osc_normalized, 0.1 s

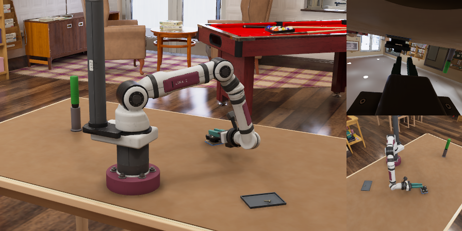R 461 -77 56, 58 79 -17, -81 58 -7, 13. Camera -1351 -843 701, 85 44 -28, 46 -89 1

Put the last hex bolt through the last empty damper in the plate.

[-0.035, -0.041, 0.037, -0.088, -0.055, 0.034, 0.59]
